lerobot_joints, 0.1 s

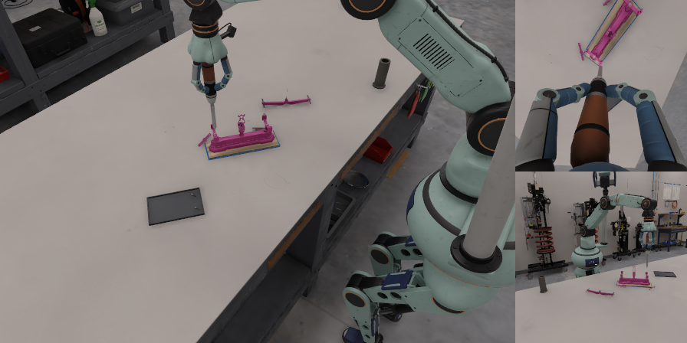R joints -17 39 56 -4 74 -132, 599 182 261, 3 0 -100, -86 51 -3, 22, tips 0 -25 145, 14 7 144, -14 6 144. Torso joints 253. Base. Camera -13 787 836, 42 -55 -73, -80 -60 -1
{"j1.pos": -17.3, "j2.pos": 39.4, "j3.pos": 56.2, "j4.pos": -3.5, "j5.pos": 74.2, "j6.pos": -131.6, "grip.pos": 15, "thumb_x.pos": 0.0, "thumb_y.pos": -25.0, "thumb_z.pos": 145.0, "index_x.pos": 14.5, "index_y.pos": 6.6, "index_z.pos": 143.7, "middle_x.pos": -14.3, "middle_y.pos": 6.3, "middle_z.pos": 143.6, "t1.pos": 253.0, "forward.pos": 0.0, "left.pos": 0.0, "turn_left.pos": 0.0}

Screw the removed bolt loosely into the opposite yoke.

{"j1.pos": -17.2, "j2.pos": 39.4, "j3.pos": 55.9, "j4.pos": -3.5, "j5.pos": 74.4, "j6.pos": -130.2, "grip.pos": 5, "thumb_x.pos": 0.0, "thumb_y.pos": 5.0, "thumb_z.pos": 128.0, "index_x.pos": -8.6, "index_y.pos": -13.3, "index_z.pos": 123.7, "middle_x.pos": 6.8, "middle_y.pos": -13.6, "middle_z.pos": 125.6, "t1.pos": 253.1, "forward.pos": 0.0, "left.pos": 0.0, "turn_left.pos": 0.0}
